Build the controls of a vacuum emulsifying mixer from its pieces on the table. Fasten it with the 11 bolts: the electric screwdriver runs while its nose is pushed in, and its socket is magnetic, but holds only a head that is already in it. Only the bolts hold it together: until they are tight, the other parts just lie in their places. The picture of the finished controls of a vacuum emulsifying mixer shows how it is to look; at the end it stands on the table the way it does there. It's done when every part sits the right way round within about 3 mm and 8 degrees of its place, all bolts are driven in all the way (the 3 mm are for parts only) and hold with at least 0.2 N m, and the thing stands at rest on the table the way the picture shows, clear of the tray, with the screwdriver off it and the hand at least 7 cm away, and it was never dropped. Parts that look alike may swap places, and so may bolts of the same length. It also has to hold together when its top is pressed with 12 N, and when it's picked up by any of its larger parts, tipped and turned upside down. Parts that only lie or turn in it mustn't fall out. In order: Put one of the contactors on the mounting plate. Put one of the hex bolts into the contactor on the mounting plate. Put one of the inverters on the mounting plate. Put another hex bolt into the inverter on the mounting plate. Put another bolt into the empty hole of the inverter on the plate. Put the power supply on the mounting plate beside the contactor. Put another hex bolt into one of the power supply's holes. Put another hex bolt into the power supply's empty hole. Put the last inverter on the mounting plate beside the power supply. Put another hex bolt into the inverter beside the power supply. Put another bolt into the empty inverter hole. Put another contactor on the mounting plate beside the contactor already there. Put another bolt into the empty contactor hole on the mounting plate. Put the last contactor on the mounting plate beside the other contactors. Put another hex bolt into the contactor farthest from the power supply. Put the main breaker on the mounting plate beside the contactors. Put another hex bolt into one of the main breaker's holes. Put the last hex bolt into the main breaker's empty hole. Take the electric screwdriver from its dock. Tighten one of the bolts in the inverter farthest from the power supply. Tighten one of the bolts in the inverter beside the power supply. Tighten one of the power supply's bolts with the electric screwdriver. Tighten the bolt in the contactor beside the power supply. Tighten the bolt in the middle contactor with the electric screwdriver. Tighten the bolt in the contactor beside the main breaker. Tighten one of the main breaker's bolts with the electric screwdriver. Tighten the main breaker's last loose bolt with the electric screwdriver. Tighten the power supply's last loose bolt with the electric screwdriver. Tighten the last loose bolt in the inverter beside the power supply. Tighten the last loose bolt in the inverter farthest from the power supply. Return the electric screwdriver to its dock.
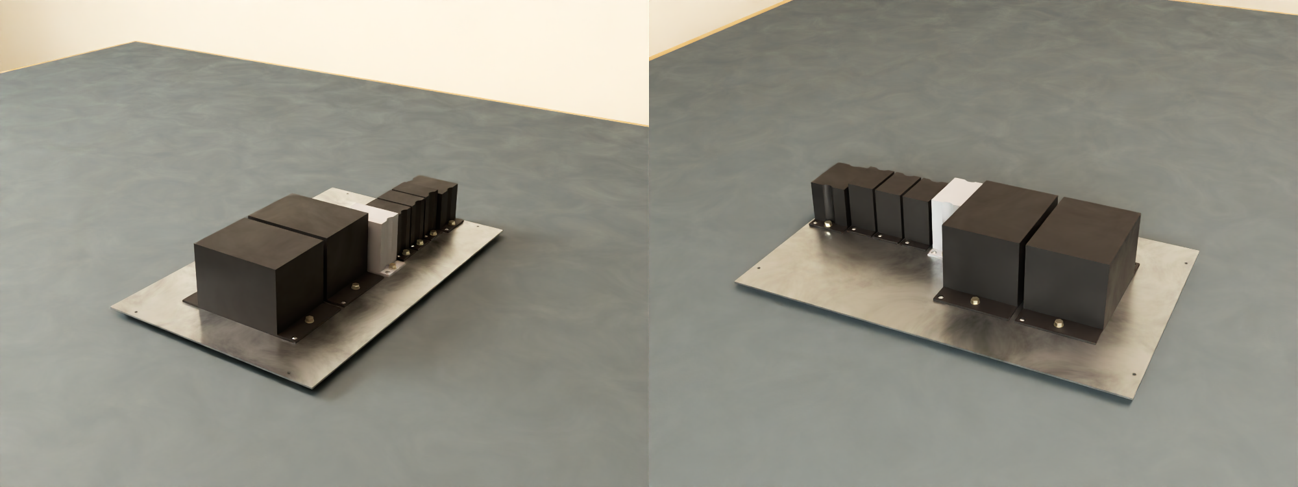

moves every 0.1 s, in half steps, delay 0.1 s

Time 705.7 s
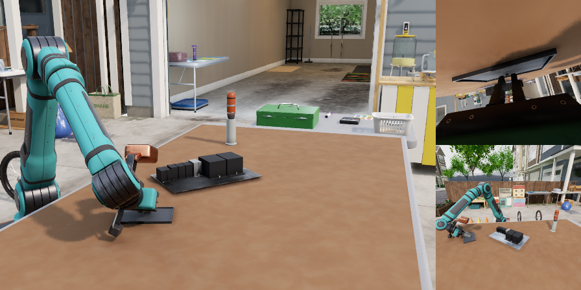C514 R452616532512557581401500514014

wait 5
R499498503500500500486
hold
hold
hold
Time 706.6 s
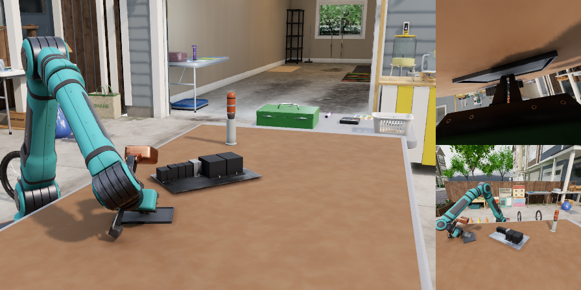C514 R452616533511557581401500514006

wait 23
R499486503
R501470502
R502456505496506500500
R503452512490514502500
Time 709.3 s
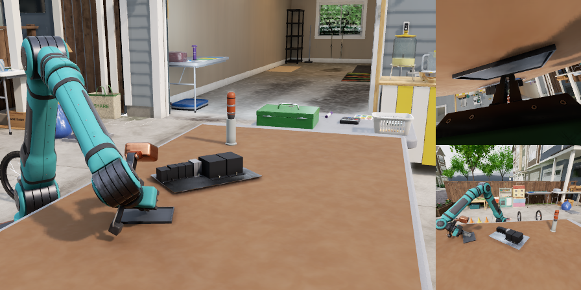C514 R452613533512557581401500515006

R505458517486524502500
R507468521484532503500
R510478522482536504500
R510484524481538506500
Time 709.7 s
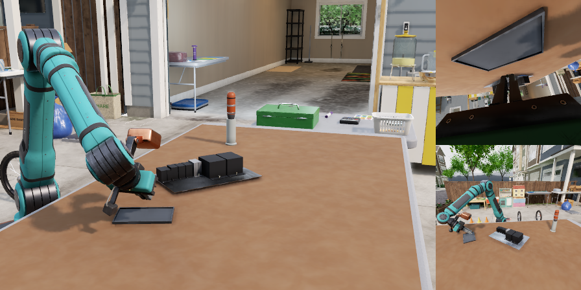C514 R454607536524565572405500532006

R510490524480540509500
R509494525480540509500
R509498525481540511500
R509500526481540511500
